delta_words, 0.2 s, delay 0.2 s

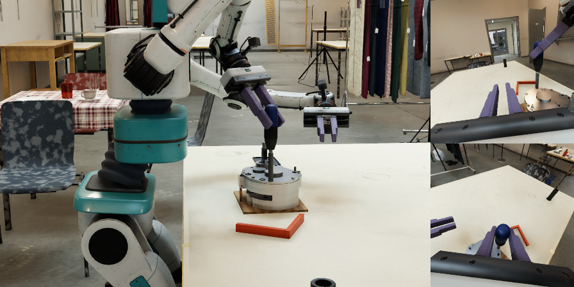R 144 280 1555, 48 70 -53, -74 0 -67, 34. L 302 339 1652, -12 20 -97, -99 0 13, 20. Base. Camera 519, 0 21 98, 100 1 0

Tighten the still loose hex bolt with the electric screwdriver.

R up 6 tipaway 0 close 10 L right 0 tipaway 0 B500500500
